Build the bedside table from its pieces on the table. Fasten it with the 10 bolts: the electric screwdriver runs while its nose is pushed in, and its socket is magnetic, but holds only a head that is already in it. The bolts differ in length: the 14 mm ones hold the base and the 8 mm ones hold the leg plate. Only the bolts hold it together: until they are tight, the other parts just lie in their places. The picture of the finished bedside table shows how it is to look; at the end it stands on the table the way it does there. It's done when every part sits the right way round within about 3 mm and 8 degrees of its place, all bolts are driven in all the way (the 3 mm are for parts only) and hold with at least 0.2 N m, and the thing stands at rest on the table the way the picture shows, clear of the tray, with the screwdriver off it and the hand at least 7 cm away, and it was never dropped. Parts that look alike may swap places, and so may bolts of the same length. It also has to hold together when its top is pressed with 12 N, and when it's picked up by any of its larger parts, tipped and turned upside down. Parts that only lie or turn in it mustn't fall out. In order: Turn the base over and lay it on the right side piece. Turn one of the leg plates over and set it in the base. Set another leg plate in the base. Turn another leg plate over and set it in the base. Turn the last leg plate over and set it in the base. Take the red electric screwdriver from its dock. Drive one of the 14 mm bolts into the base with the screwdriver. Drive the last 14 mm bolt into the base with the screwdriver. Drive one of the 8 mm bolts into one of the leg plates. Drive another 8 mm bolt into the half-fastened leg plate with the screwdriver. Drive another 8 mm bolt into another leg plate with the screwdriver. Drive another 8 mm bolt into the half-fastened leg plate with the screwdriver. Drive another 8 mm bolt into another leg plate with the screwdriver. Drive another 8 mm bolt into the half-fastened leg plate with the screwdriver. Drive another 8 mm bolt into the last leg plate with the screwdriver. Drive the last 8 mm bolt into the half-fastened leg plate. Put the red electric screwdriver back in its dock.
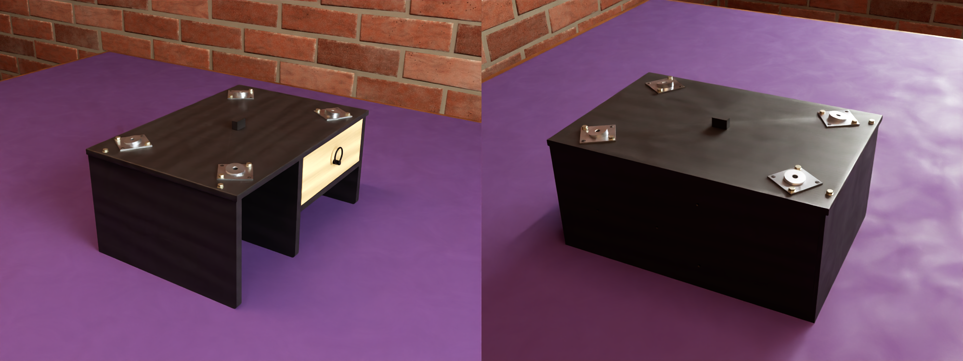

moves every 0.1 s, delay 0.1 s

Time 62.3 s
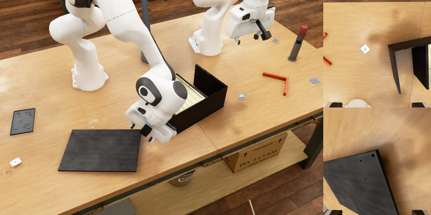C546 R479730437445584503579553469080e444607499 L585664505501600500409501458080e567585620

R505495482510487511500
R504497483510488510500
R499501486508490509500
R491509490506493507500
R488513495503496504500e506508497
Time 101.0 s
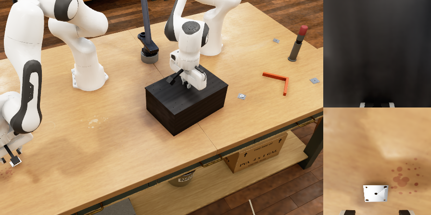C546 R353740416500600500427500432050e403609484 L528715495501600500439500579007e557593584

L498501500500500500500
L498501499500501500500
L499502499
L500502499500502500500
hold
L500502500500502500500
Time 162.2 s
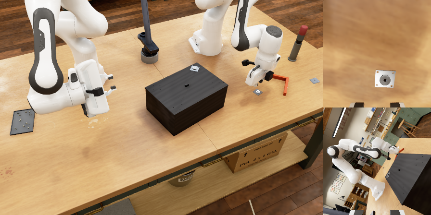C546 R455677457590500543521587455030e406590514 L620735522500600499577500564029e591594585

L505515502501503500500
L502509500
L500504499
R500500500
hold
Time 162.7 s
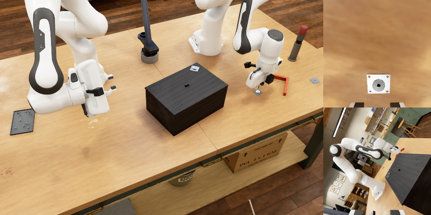C546 R456677457590500543521587455030e406590514 L621740522500600500578500562029e594597582

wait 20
L501501500
L501508500
L502519501500499500500
L501525502
L501519501
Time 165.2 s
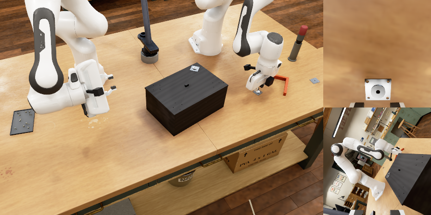C546 R456677457590500543521587455030e406590514 L621745522500600500578500563029e596599579

L500508500
hold
hold
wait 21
L500501500
L500502500
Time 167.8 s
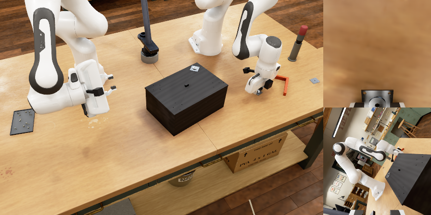C546 R456677457590500543521587455030e406590514 L621748522500600500578500563029e598602576

L500502500
L500502500
hold
hold
L500500500499500500493
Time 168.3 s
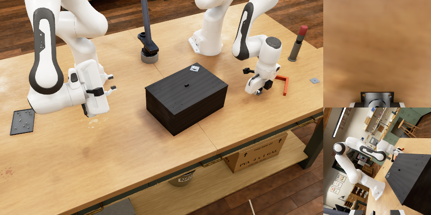C546 R456677457590500543521587455030e406590514 L621749522500600500578500563029e599603575

hold
hold
L500501500500500500493
hold
hold
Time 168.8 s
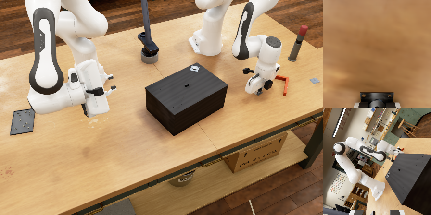C546 R456677457590500543521587455030e406590514 L621749522500600499578501563020e599603575

hold
L500500500500500500493
L500500500500500500504
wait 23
L500497500
L500492499
L500483499500499500500
L498476499501498500500
L494469497501496500500
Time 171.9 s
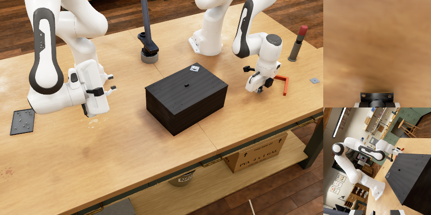C546 R456677457590500543521587455030e406590514 L621743522500600499577500564019e596599580

L488464494500493500500
L483459490500490500500
L478457487501489500500
L476456485501488500500
L475457484500486500500
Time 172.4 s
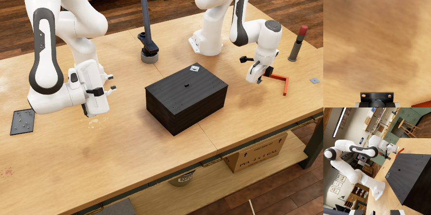C546 R456677457590500543521587455030e406590514 L612722517501600500564499577019e583589593

L472459483500484501500
L469462482500483501500
L467466481500483501500
L466471481501482500500
L466475481500482500500
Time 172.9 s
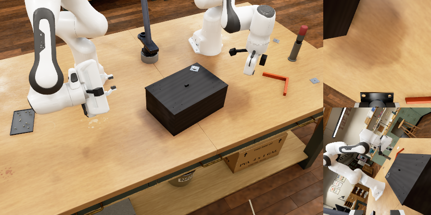C546 R456677457590500543521587455030e406590514 L596704508501600500537500593019e573586603

L467479482500482500500
L468484482500482501500
L468488482500482501500
L467491482500482501500
L466494482500482500500
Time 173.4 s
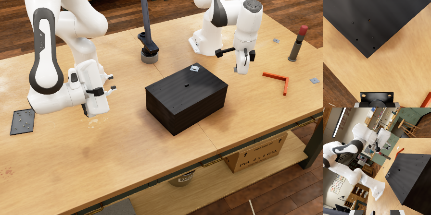C546 R456677457590500543521587455030e406590514 L579695499501600500503500600019e570586602

L467496482500482500500
L467498482499482500500
L468500482499482500500
L466501481500482500500
L468501481500482500500
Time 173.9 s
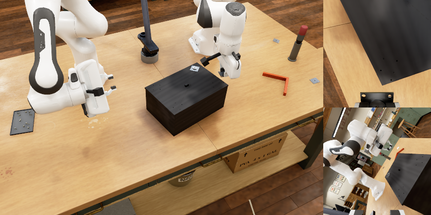C546 R456677457590500543521587455030e406590514 L564694490501600500473500596019e570587596

L468502481500482501500
L467503481499482500500
L467504481499481500500
L467504481499481500500
L468504482500482500500
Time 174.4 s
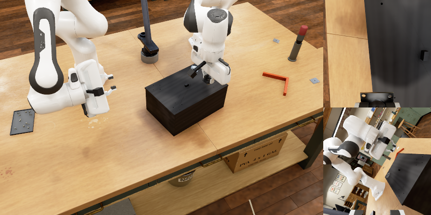C546 R456677457590500543521587455030e406590514 L547696480501600500442501581019e571591585

L467503482500482500500
L468502482500482500500
L468502481499482501500
L468502481499482500500
L467502481499482500500
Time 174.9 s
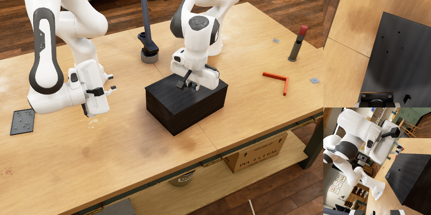C546 R456677457590500543521587455030e406590514 L528697470501600500416501554019e568599572

L469504482500483500500
L474509485500486500500
L481512489500490500500
L491511495
L498508499
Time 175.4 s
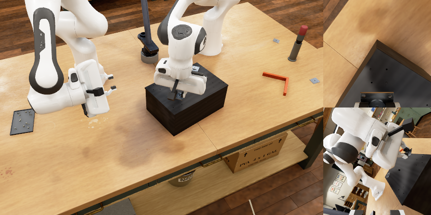C546 R456677457590500543521587455030e406590514 L516702463501600500406501534019e563606563

L500504500499500501500
hold
L500499500
hold
hold
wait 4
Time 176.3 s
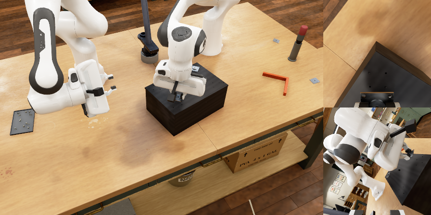C546 R456677457590500543521587455030e406590514 L516703463501600500406501534019e563606563

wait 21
L500506500
L500522500
L500535501
L500530502
L500512501500500500500
hold
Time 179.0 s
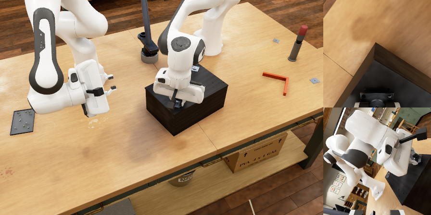C546 R456677457590500543521587455030e406590514 L516713464501600500406501534019e563610560

hold
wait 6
L500501500
hold
L500502500
hold
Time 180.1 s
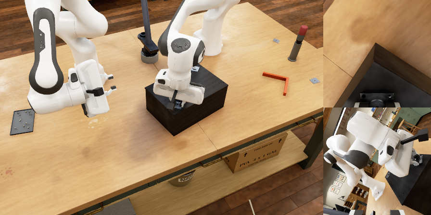C546 R456677457590500543521587455030e406590514 L516714464501600500406501534019e563610559

L500501500
L500501500
L500501500500500500515
L500501500500500500509
hold
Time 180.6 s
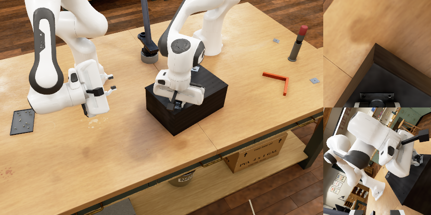C546 R456677457590500543521587455030e406590514 L516714464501600500406501534022e563610559

hold
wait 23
L500498500
L500494500
L503488501
L508482503500501500500
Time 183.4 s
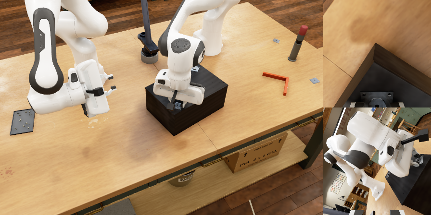C546 R456677457590500543521587455030e406590514 L516713464501600500406501534028e563610560

L519481508500503500500
L530483514500505500500
L540489518500506500500
L545495519500506500500
L548499520501507500500
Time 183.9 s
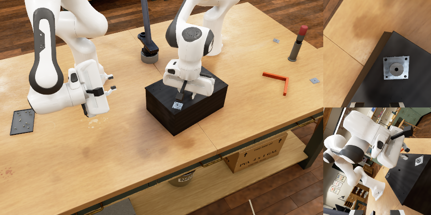C546 R456677457590500543521587455030e406590514 L530705470501600499409501541028e569600571

L550499521501507500522
L550498521500507500500
L549497522500506500500
L548496522501506500500
L548496521501507499500
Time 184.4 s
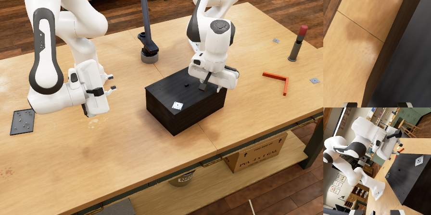C546 R456677457590500543521587455030e406590514 L553704480500600499414501552050e573594580

L549497521500507499500
L548497521500507500500
L548497520501506500500
L548498520501506500500
L548498520500506500500
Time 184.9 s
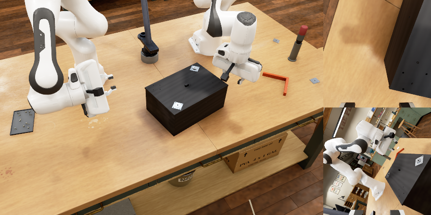C546 R456677457590500543521587455030e406590514 L581703492501600500423500563050e575589593

L548499520500507500500
L548500521500507499500
L549501523501507499500
L549500522500506500500
L549501521500506500500
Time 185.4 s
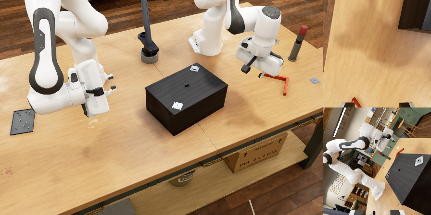C546 R456677457590500543521587455030e406590514 L606702503501600500432500573050e578587598

L548502520500506500500
L547503520501507499500
L548504520500507499500
L549505520500506500500
L550506521500506500500
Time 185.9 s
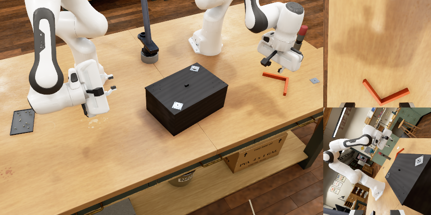C546 R456677457590500543521587455030e406590514 L631704513501600500442500581050e583588599

L549507521500506500500
L548508521500506499500
L548509521500506499500
L547512521500507499500
L546514520500507500500
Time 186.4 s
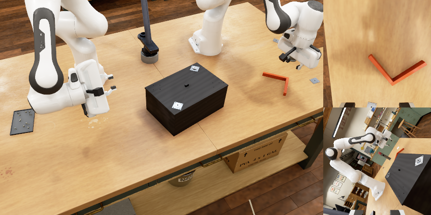C546 R456677457590500543521587455030e406590514 L657708524500600500452500588050e592591596

L543518519500506500500
L542520519500506500500
L542524520500506499500
L542526519500505499500
L540529518500505500500
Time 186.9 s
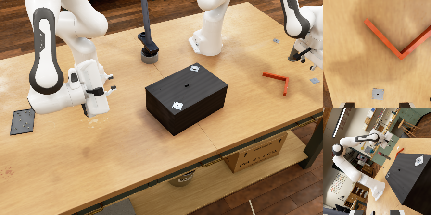C546 R456677457590500543521587455030e406590514 L677717533500600500462500593050e603596592

L539530518500505500500
L536530517500505499500
L531529514499504499500
L523526510499503499500
L516523506
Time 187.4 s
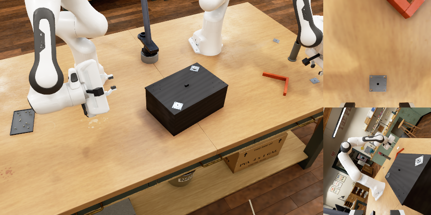C546 R456677457590500543521587455030e406590514 L696732542500600500471500596050e618607588

L508517501500501499500
L503512501
L500505500
hold
hold
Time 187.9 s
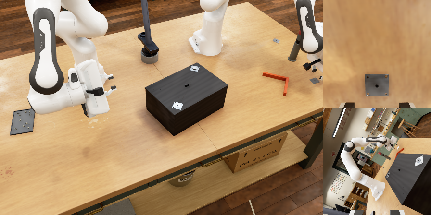C546 R456677457590500543521587455030e406590514 L701740544500600500473500596050e624613587

hold
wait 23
L500501500
L500508500
L501520500
L500526500
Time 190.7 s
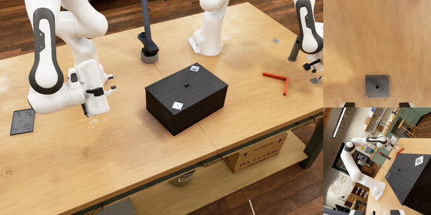C546 R456677457590500543521587455030e406590514 L701741544501600500473500596050e624613587

L500519501
hold
L500500500
hold
hold
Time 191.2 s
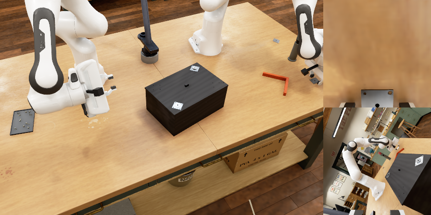C546 R456677457590500543521587455030e406590514 L701748544500600500473500596050e627617585

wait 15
L501501500
L501502500
L500503500
hold
L500501500
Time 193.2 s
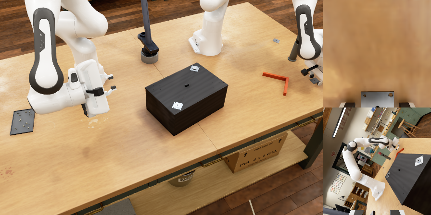C546 R456677457590500543521587455030e406590514 L701749544500600500473500596050e628618585

hold
L500501501500499500492
hold
L500500500
L500499499500500500492
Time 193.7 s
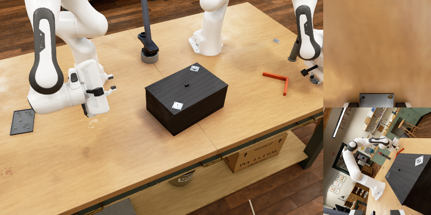C546 R456677457590500543521587455030e406590514 L701749544500600500472500596042e628618585

hold
L500500500500500500492
hold
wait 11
R503500501 L500498500
R508500504 L500495500
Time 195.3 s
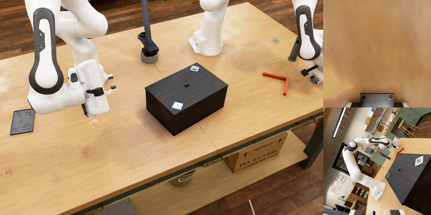C546 R456677457590500543521587455030e406590514 L701749544500600500472500596036e628618585

R518500509 L500488500
R528500513 L498481500500501501500
R539500518 L494471498499501502500
R546502520 L489464496499501503500
R549502522 L483458494498501505500
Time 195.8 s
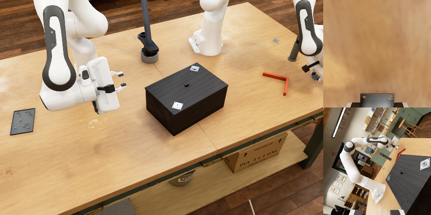C546 R467677462590500543522587455030e409588517 L700742544499600499473500596036e625613587

R549502522 L478456492498502507500
R549500522 L474453491497502508500
R550499522 L471453490497502509500
R551497523 L469453490497502509500
R551497524 L468455490497503510500
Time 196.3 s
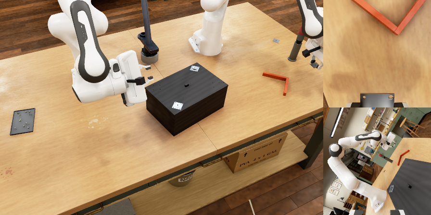C546 R495678475590500543522587455030e416587523 L687717539487599495476502597036e609598596

R549497523 L467456489496503511500
R545498521 L465457488496503511500
R538499518 L463459488495503511500
R530501515 L461463488495503512500
R520501510 L458468488494503514500
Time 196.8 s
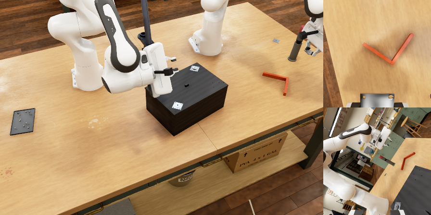C546 R518677486590500543522587455030e421587525 L669695534471595489480506598036e596590602

R512501506 L454472486494504514500
R506500502 L451475485493504514500
L449478484493504515500
L448483483493503516500
L447487483492503516500
